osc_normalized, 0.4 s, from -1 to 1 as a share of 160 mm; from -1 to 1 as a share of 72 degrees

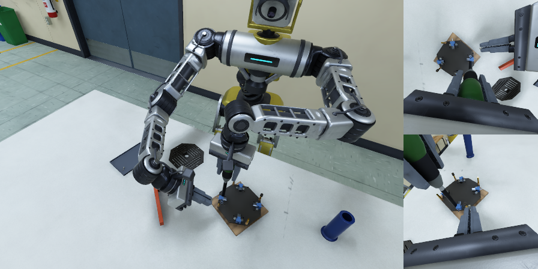R 531 -47 79, -20 76 -62, 96 27 2, 3. L 470 -9 157, 1 0 -100, -17 -99 0, 36. Base. Camera 856 24 658, -70 -21 -68, -32 95 4

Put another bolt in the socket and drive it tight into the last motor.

[-0.016, 0.385, -0.157, 0.094, 0.040, -0.008, 0.91, 0.000, 0.000, 0.000, 0.000, 0.000, 0.000, 0.52, 0.000, 0.000, 0.000]
